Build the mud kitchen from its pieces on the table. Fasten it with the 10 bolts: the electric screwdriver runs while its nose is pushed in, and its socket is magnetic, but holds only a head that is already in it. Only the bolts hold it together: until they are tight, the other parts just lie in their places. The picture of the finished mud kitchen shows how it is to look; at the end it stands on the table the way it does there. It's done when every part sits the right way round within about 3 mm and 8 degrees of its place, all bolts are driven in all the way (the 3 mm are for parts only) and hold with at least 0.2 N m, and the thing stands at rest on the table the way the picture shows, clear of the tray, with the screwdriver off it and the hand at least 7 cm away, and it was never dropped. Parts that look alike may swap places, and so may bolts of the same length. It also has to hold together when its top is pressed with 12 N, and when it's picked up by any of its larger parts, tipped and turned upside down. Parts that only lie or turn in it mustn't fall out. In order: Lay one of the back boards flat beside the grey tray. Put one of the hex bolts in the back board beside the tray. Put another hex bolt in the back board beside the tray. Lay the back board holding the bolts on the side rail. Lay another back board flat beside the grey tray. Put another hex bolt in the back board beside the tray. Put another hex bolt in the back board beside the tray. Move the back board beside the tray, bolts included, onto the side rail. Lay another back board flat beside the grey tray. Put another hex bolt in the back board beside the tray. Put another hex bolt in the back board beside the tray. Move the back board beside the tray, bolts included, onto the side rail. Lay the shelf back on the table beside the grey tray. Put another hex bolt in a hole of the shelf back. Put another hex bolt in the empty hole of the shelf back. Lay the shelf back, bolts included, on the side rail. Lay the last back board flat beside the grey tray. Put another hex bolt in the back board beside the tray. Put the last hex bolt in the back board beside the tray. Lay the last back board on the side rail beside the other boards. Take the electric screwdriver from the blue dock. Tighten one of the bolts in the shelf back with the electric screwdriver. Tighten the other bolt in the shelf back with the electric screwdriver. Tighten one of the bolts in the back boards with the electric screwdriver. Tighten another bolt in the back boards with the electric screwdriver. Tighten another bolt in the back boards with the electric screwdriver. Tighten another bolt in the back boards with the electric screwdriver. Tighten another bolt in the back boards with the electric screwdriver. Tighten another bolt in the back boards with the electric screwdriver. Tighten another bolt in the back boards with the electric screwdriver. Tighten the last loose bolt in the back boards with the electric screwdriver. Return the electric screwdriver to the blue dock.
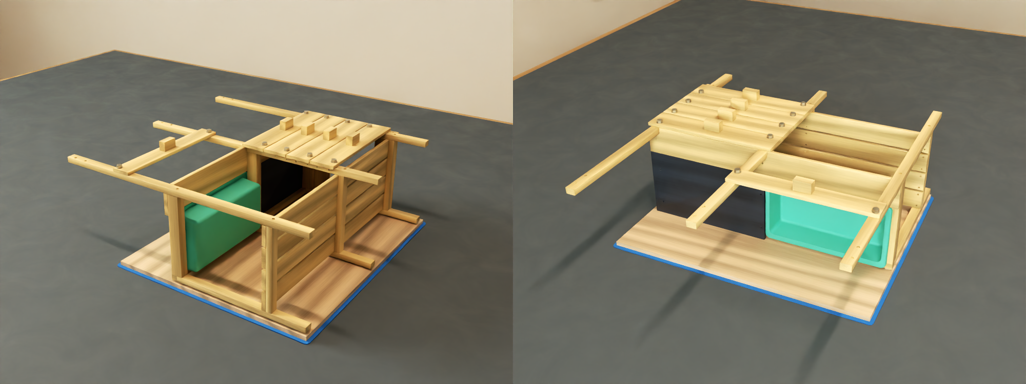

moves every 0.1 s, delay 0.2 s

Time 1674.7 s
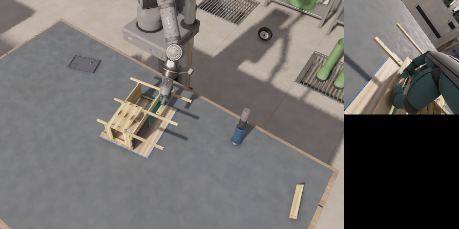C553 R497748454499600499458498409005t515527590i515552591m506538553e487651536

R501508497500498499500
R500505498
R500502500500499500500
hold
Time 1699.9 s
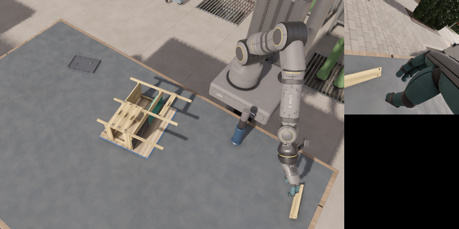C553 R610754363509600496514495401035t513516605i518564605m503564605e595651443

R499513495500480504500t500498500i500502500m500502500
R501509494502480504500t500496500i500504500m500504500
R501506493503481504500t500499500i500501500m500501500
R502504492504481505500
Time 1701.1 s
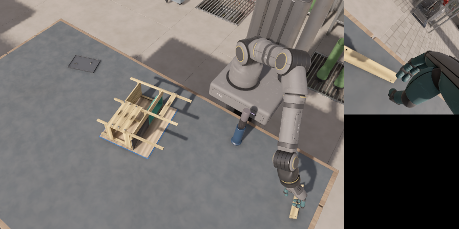C553 R612761354490599509576514436020t514528602i517558604m503563605e600668430

R509489492506485509500
R508490495505488508500t500498500
R506493498504492506500
R503496499502496503500
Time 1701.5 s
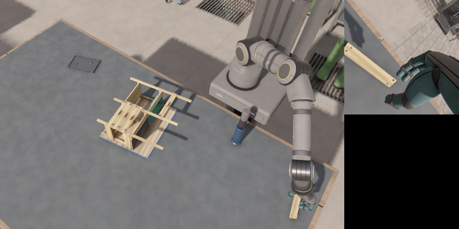C553 R616757350475596514585528455037t512515605i518564606m503565605e603676427

R501498500
hold
hold
hold
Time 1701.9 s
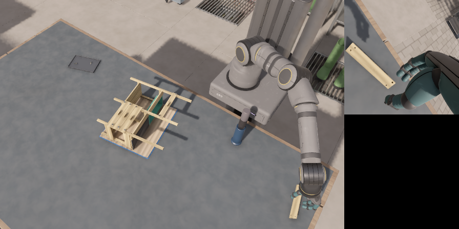C553 R617755350469594515586534462038t512514605i518564606m503565605e604680425

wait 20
R502503503
R506510507
R512520513501499501500
R518530520
R523536524501500502500
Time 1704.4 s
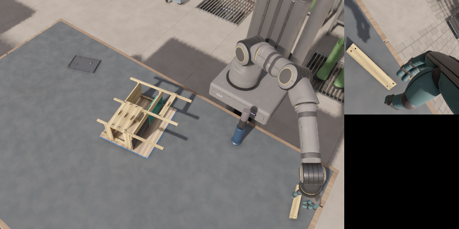C553 R618756351469594515586534462038t512514605i518564606m503565605e605679426

R523536527
R519530523500500502500
R512522515500500501500
R507516508
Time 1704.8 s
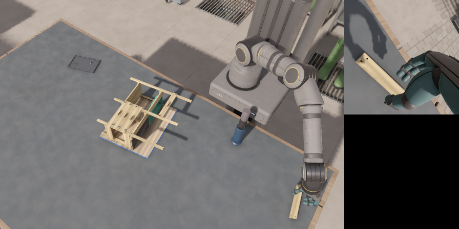C553 R626768359467593516585536463038t512514605i518564606m503565605e611680428

R503511503
R501509502
R499506501
R499504500
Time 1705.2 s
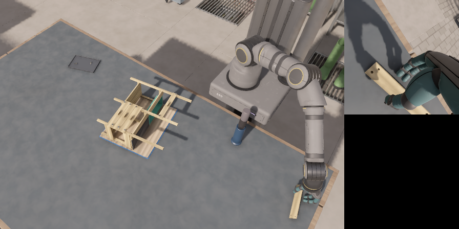C553 R629776363466593516585537463038t512514605i518564606m503565605e614682429

hold
hold
hold
hold
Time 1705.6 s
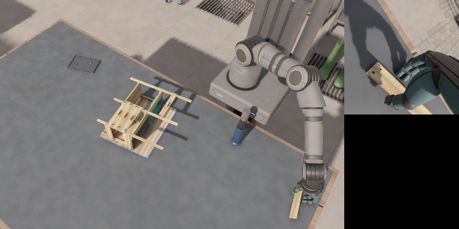C553 R629777363466593516585537463038t512514605i518564606m503565605e614683429

hold
Rt500503500i500498500m500499500
Rt501508499i500495499m500497499
Rt501515497i500490498m500495499
Rt502522494i499485496m500492498
Rt502521493i499485496m500491498
Rt499491502i500506502m500500501
Rt498487504i501508503
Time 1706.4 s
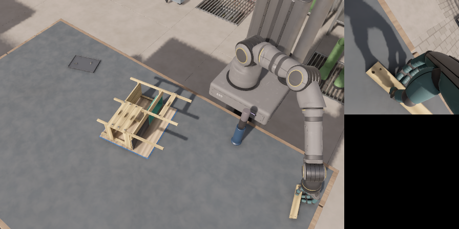C553 R629778363466593516585537463010t514532601i517551603m503558604e614683429

Rt498484505i501509503m500502502
Rt500497501i500501500
Rt501506499i500495499m500497499
Rt501515496i500490497m500495498
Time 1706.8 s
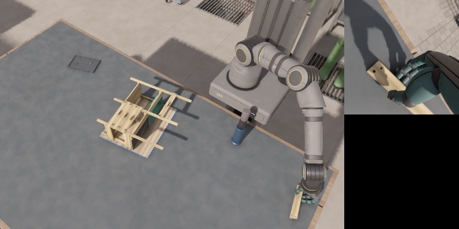C553 R629778363466593516585537463023t512523604i518557605m503559605e614683429

Rt502522493i499486496m500493497
Rt502522491i499487495m500493497
Rt502514494i499491497m500495499
Ri500489496m500497500
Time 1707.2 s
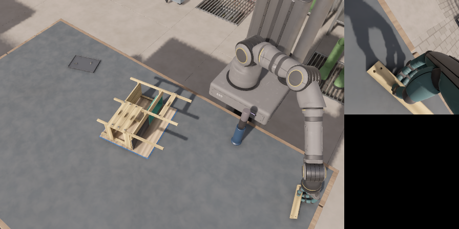C553 R629778363466593516585537463004t513534601i518548603m503554604e614683429

Rt502512495i500488495m500496499
Rt501511496
Rt501508497i500491497m500497499
Rt501505498i500494498m500498500
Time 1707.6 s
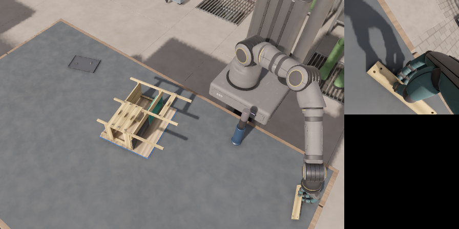C553 R629778363466593516585537463000t513537601i517548603m503550603e614683429

Rt500501500i500496500m500500501
R499500501t500498501i499498500m500501501
Rt500496502i499500500m500502501
Rt500500501i500497499m501500500
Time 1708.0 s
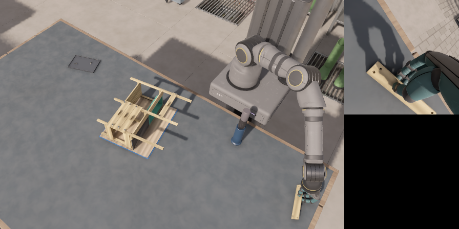C553 R629777363466593516585537463000t513536602i518548604m503550604e614683429

Rt500503499
Rt501506498i500495499m500498500
Rm500498500
hold
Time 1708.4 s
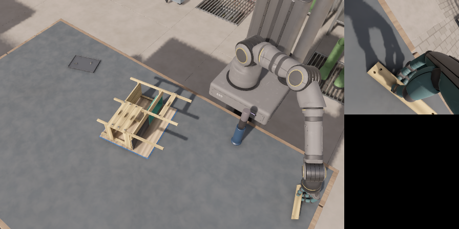C553 R629778363466593516585537463003t513534603i518548604m504551604e614683429

Rt500505498m500498499
Ri500495498
hold
R498499500499500497500m500499500
R497499501496500491500t501506498
